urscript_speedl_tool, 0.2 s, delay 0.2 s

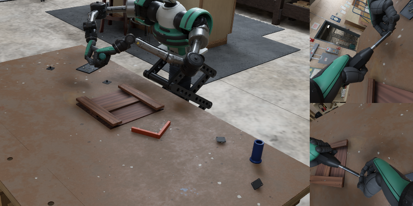R -240 847 2023, 73 54 -42, -68 56 -47, 0, tips 18 40 106, 19 52 107, 6 44 64, -10 42 57, -21 41 52. L -238 816 1862, -29 86 -41, 95 21 -24, 0, tips 37 -66 101, 20 -34 73, 5 -33 72, -9 -28 70, -21 -28 68. Base. Camera 1714, 2 47 88, 100 -5 0

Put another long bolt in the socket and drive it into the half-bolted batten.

speedl(in_tool([0.000, -0.006, -0.002, 0.30, 0.01, 0.04]), a=5) # right
rq_move(255) # right
set_thumb([0.000, 0.000, 0.000]) # right
set_index([0.000, 0.000, 0.000]) # right
set_middle([0.000, 0.000, 0.000]) # right
set_ring([0.000, 0.000, 0.000]) # right
set_little([0.000, 0.000, 0.000]) # right
speedl(in_tool([0.000, 0.000, 0.000, 0.00, 0.00, 0.00]), a=5) # left
rq_move(255) # left
set_thumb([0.000, 0.000, 0.000]) # left
set_index([0.000, 0.000, 0.000]) # left
set_middle([0.000, 0.000, 0.000]) # left
set_ring([-0.003, 0.000, 0.005]) # left
set_little([0.000, 0.000, 0.000]) # left
set_base([0.000, 0.000, 0.00])
